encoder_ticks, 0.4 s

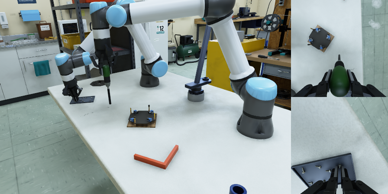R joints -11 27 105 125 103 121, 614 -451 790, -17 -20 -97, 74 -67 1, 6. L joints 35 26 69 95 90 120, 535 -82 1033, 0 0 -100, 100 -9 0, 36. Camera 917 860 1295, -50 -78 -38, -83 55 -5
1918,2358,3247,3467,3217,3430,6,2451,2344,2830,3128,3071,3416,36

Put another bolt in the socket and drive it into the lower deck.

1918,2353,3244,3460,3218,3430,0,2451,2343,2829,3126,3071,3416,26
